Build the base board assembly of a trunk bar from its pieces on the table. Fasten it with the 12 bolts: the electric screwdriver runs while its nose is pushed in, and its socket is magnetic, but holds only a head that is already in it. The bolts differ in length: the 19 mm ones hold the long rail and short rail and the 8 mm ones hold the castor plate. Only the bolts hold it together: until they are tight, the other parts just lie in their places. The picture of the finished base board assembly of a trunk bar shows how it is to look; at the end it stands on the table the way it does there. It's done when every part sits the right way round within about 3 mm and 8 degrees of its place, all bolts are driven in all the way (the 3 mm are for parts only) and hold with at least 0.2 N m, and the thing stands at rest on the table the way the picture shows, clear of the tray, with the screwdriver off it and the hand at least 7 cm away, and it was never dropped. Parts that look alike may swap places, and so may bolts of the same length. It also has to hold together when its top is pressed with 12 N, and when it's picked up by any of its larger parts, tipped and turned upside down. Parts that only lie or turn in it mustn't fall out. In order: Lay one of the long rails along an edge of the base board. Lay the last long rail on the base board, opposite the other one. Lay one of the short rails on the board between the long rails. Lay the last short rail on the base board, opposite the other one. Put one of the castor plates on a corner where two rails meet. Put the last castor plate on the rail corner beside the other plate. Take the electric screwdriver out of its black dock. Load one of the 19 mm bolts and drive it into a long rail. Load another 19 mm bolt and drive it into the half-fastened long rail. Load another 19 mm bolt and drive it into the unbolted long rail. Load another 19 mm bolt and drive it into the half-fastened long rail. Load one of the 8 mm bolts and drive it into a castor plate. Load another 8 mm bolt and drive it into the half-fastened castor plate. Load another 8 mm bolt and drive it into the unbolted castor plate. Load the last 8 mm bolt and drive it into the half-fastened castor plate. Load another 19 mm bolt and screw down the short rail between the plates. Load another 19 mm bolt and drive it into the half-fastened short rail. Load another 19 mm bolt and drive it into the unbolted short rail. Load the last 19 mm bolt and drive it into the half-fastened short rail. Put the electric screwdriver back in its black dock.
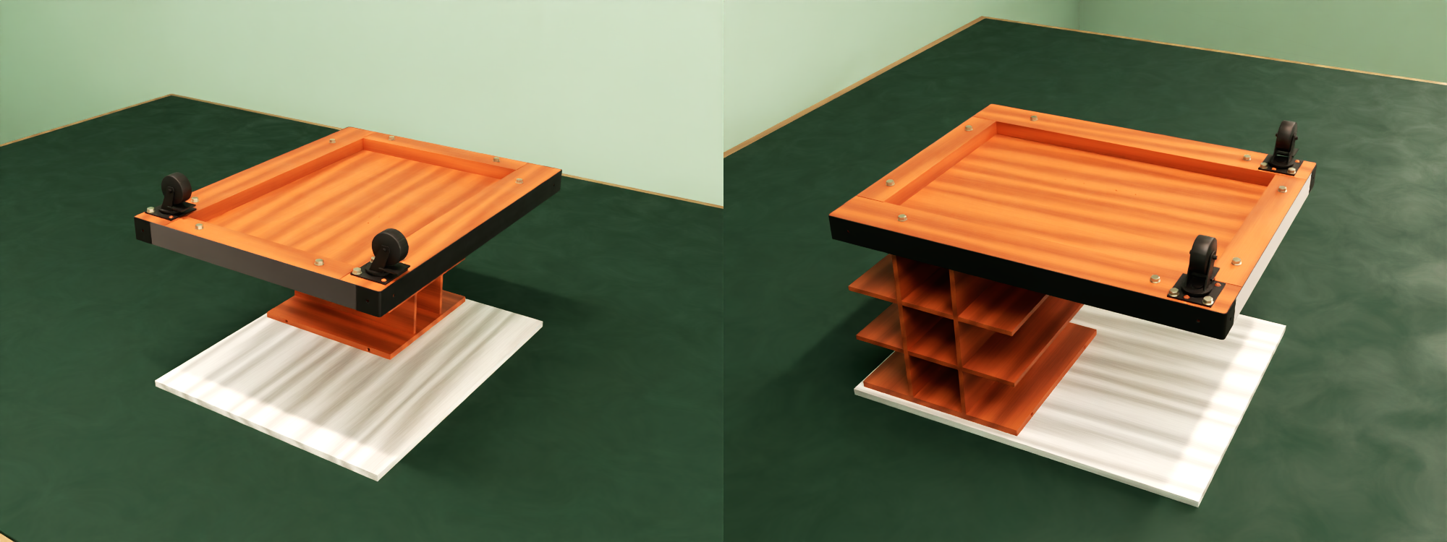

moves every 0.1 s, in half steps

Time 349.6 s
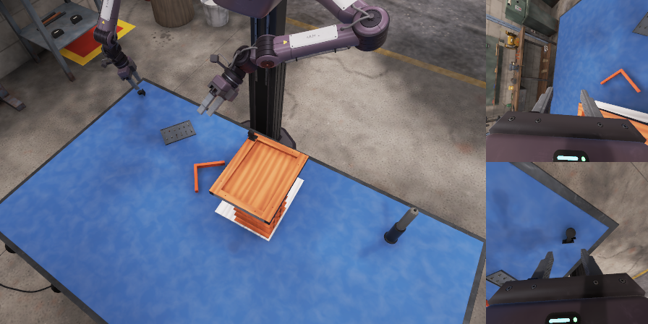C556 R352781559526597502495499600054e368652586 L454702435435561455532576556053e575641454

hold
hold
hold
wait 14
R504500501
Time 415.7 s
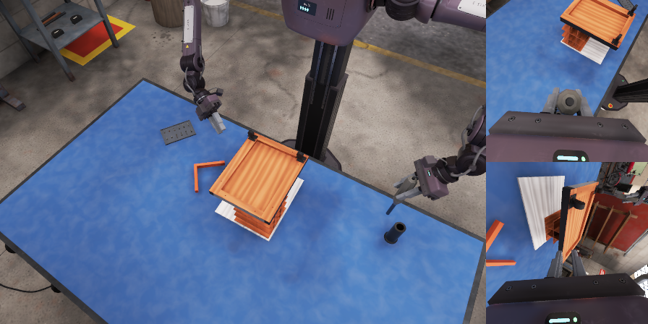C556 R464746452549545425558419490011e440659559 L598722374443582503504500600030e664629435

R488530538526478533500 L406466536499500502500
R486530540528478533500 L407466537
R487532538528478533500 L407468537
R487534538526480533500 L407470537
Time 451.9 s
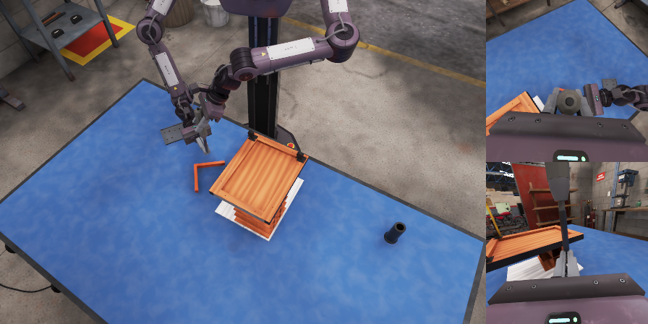C556 R450755434547507412412501453002e400684527 L445716433445582482470500595029e558652458

L503496503
hold
hold
hold
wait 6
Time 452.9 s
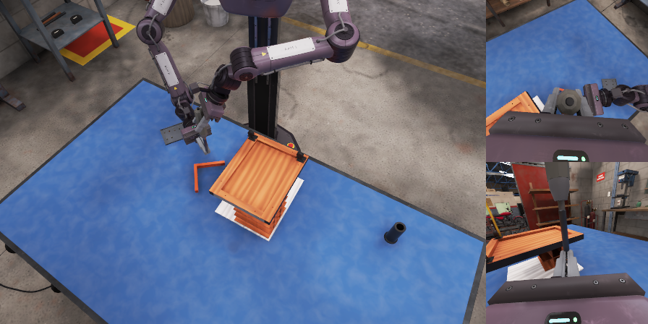C556 R450755434547507412412501453002e400684527 L445716433445582483470500595029e558652458

hold
hold
hold
hold
L503498503
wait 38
R502498501498500499515
R502498501498500499508
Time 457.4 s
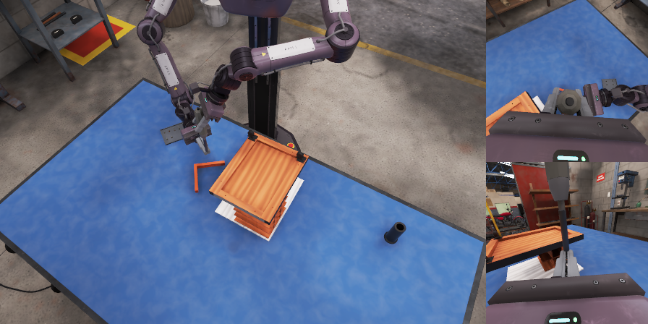C556 R450755434547506412412501453002e400685527 L445716433445582482470500595029e558653458

L503498503501500498500
hold
R503498503502500501497
hold
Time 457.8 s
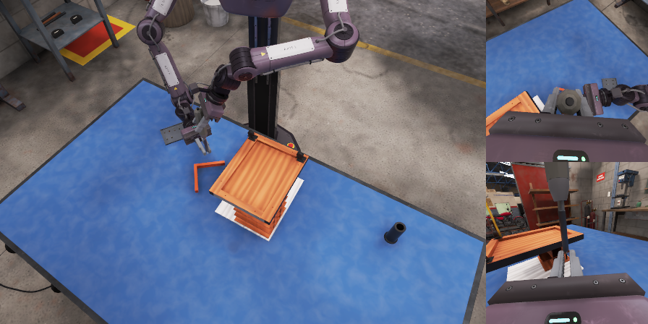C556 R450755434547507412412501453010e400685527 L445716433445582483470500595029e557652458

hold
R499498510
R494496519499500502497
R485500535507502506500e474480505
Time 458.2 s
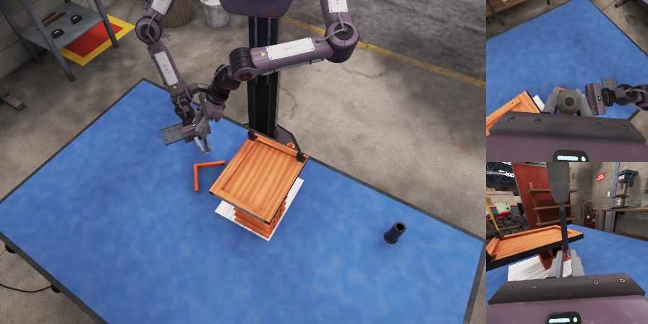C556 R449755437547508412412500453014e399684528 L445716433446582483470500595029e557652458

R476506551515504513500
R470514566527506523500
R467524576539510531500
R465528581546510535500
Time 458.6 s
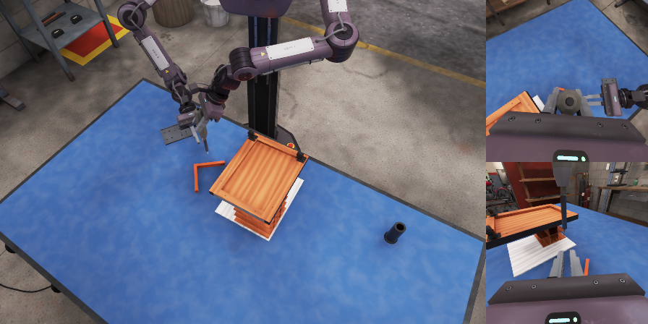C556 R442759451537537415409494458011e385672532 L445716434446582483470500595029e557652458

R464530585548510533497
R464534585551510530500 L506488502
R463538587554510529500 L510478501
R462540585555508525500 L530470497e524482497
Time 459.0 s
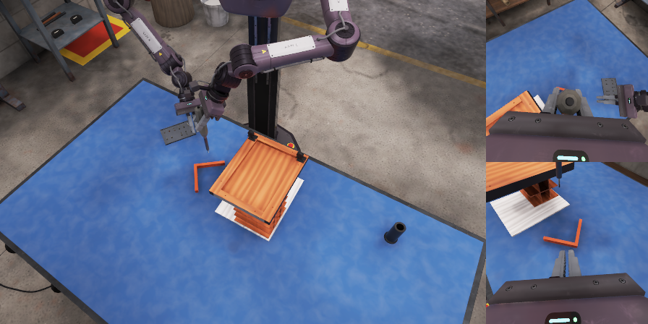C556 R433767470519573435408489461006e376659538 L447714433446582483470500595029e558652458

R463544583556506521500 L557470490
R465546581559504518500 L581470487
R466546579560504516500e504490466 L594468487
R466548578558502515500 L598470486
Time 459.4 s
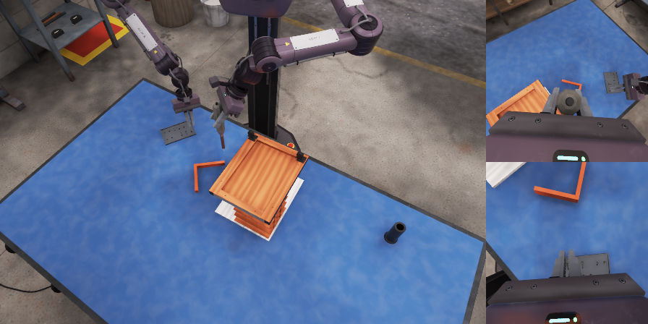C556 R425777488506596472409494460006e375654536 L464707430445582483470500595029e573648460

R468548572557500513500 L598472486e580478524
R475548555545500509500 L598476488
R484548531527500506500 L598480488
R495546517514500502500 L600484488
